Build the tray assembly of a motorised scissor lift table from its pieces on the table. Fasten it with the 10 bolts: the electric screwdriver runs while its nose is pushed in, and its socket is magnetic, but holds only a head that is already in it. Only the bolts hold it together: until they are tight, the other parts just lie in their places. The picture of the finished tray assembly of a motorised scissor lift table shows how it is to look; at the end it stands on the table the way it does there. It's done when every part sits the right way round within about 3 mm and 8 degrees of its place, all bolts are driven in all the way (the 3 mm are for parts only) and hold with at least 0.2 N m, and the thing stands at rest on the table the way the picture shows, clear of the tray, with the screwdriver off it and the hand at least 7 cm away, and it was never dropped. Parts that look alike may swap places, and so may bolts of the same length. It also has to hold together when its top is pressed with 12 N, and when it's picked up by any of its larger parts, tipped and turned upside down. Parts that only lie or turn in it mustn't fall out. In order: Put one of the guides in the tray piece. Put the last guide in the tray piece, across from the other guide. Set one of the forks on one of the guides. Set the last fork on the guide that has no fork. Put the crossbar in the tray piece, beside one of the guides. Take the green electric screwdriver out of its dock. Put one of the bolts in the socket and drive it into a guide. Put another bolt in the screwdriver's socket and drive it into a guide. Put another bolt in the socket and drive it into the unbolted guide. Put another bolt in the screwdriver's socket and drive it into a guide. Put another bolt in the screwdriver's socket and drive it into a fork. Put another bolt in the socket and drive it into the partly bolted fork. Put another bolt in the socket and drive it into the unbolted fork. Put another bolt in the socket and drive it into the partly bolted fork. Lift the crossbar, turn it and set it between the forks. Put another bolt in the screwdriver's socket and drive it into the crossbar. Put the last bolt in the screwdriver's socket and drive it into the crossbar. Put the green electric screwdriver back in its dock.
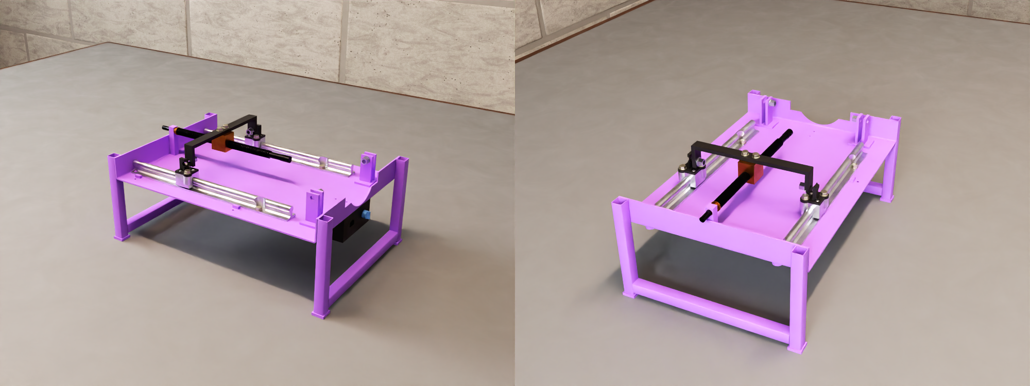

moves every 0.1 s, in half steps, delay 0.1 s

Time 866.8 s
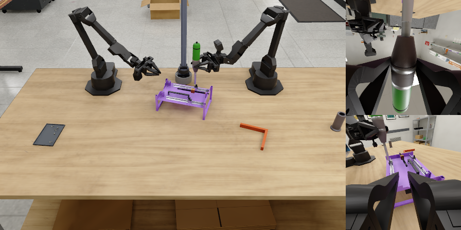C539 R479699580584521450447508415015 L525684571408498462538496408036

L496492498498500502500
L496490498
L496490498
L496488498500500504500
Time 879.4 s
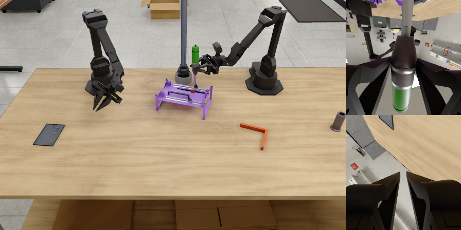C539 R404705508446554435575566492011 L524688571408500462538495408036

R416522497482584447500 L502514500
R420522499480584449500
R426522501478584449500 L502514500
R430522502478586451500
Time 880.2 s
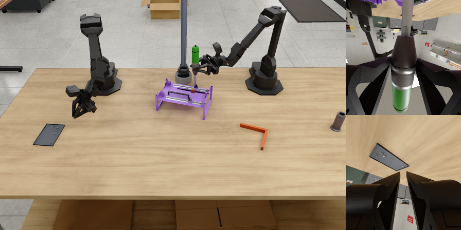C539 R380715510442578479551515415011 L524688571408500462538495408036

R450518502477588459500
R452516500477590461500
R454514498479590461500
R456512496479590463500
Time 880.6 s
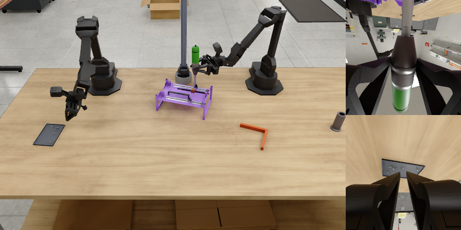C539 R372720511454589496504497400011 L524688571408499462538495408036

R458510493479590463500
R458508489479590463500
R459506485481590463500
R459502483481588465500
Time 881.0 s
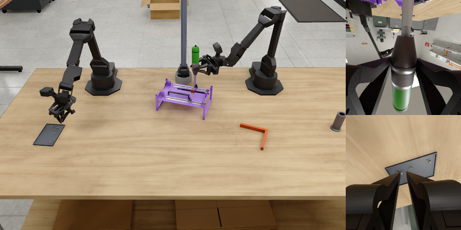C539 R366723512471596504460492409011 L524688571408499462538495408036

R461500481483584465500
R463498481485574468500
R467504481487564472500
R473522485489550480500
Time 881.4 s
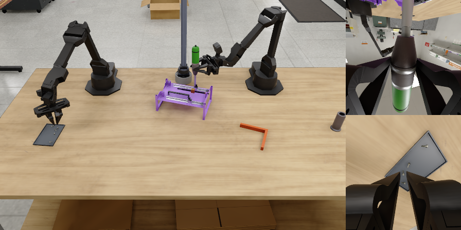C539 R359725510494600505418498443011 L524688571408499462538495408036

R482540489493536484500
R490546490494520492500
R496542494496510496500
R500528496
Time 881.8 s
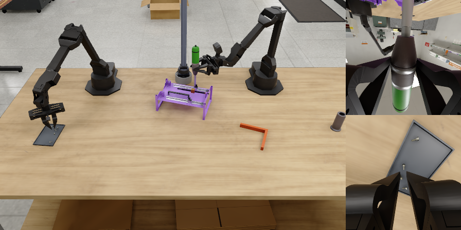C539 R356731509503600503409504459011 L524688571408499462538495408036

R500512496
R498496494496502500500
R498486492
R498484492
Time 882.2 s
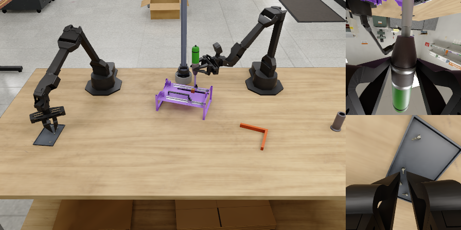C539 R356735509504600502408504460011 L524688571408499462538495408036

hold
R496484492494500502500
hold
hold
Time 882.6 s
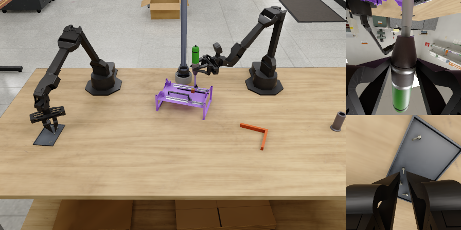C539 R356735509504600502408504461011 L524688571408499462538495408036

hold
hold
hold
hold
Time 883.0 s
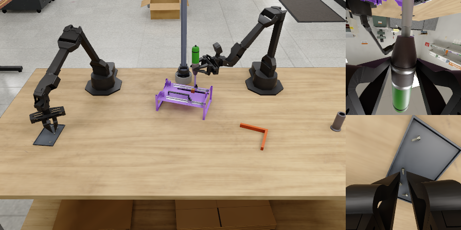C539 R356735509504600502408504460011 L524688571408499462538495408036

hold
hold
hold
hold
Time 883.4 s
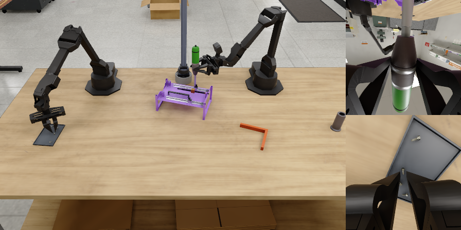C539 R356735509504600502408504460011 L524688571408499462538495408036

hold
hold
hold
hold
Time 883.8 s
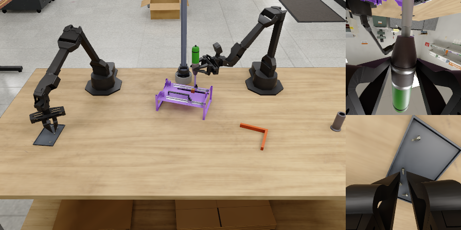C539 R356735509504600502408504460011 L524688571408499462538495408036

hold
hold
hold
hold
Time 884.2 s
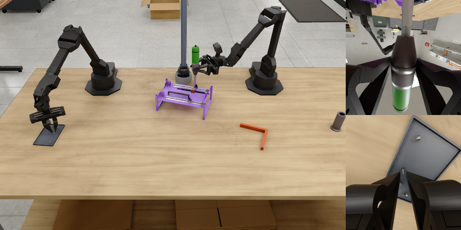C539 R356735509504600502408504460011 L524688571408499462538495408036

hold
hold
hold
hold
